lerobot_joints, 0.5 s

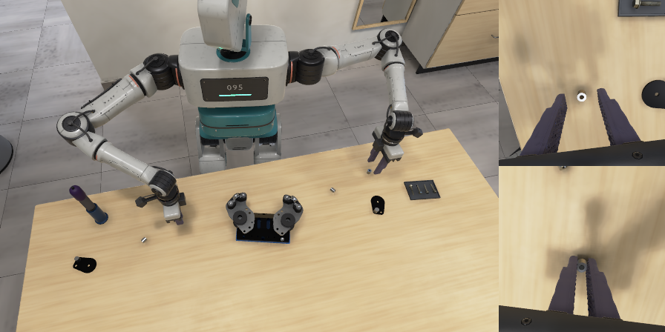R joints 84 51 -104 113 -101 75 -37, 404 -220 24, 0 0 -100, -98 -18 0, 14. L joints 94 116 -108 120 -99 78 -75, 225 519 54, -1 -1 -100, 98 18 -1, 46. Torso joints 326. Base. Camera 892 23 1114, -54 1 -84, 4 100 -1
{"right_j1.pos": 84.4, "right_j2.pos": 50.8, "right_j3.pos": -103.8, "right_j4.pos": 112.7, "right_j5.pos": -100.5, "right_j6.pos": 75.0, "right_j7.pos": -36.5, "right_grip.pos": 11, "left_j1.pos": 93.8, "left_j2.pos": 115.8, "left_j3.pos": -108.0, "left_j4.pos": 120.0, "left_j5.pos": -98.5, "left_j6.pos": 78.5, "left_j7.pos": -74.6, "left_grip.pos": 36, "t1.pos": 326.2, "forward.pos": 0.0, "left.pos": 0.0, "turn_left.pos": 0.0}

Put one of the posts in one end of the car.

{"right_j1.pos": 89.1, "right_j2.pos": 50.1, "right_j3.pos": -98.3, "right_j4.pos": 114.4, "right_j5.pos": -92.7, "right_j6.pos": 79.5, "right_j7.pos": -33.8, "right_grip.pos": 0, "left_j1.pos": 93.8, "left_j2.pos": 115.8, "left_j3.pos": -108.0, "left_j4.pos": 120.0, "left_j5.pos": -98.5, "left_j6.pos": 78.5, "left_j7.pos": -74.6, "left_grip.pos": 36, "t1.pos": 326.2, "forward.pos": -0.2, "left.pos": 0.0, "turn_left.pos": 0.0}
